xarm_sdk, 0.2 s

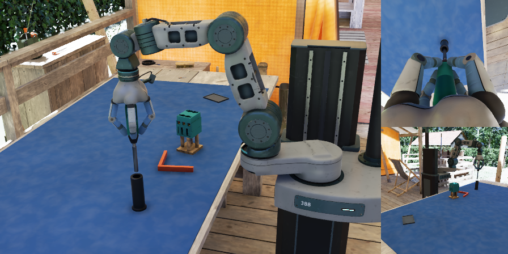R 139 -532 273, 0 0 -100, 91 42 0, 28, tips 0 -20 156, 22 0 156, 0 27 157, -24 0 157. Base. Camera 1285 25 823, -87 -29 -40, -30 95 -3
arm.set_servo_cartesian([138.7, -532.3, 273.0, -179.9, 0.1, 114.8])
arm.set_gripper_position(147)
arm.move_thumb(0.0, -20.1, 155.8)
arm.move_index(21.6, 0.0, 156.4)
arm.move_middle(0.0, 26.6, 157.1)
arm.move_ring(-24.3, 0.0, 156.9)
base.move(0.0, 0.0, 0.0)

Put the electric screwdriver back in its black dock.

arm.set_servo_cartesian([135.1, -532.1, 268.8, -180.0, 0.1, 114.8])
arm.set_gripper_position(69)
arm.move_thumb(0.0, 5.2, 140.4)
arm.move_index(-18.0, 0.0, 128.5)
arm.move_middle(0.0, -14.8, 128.9)
arm.move_ring(16.0, 0.0, 128.7)
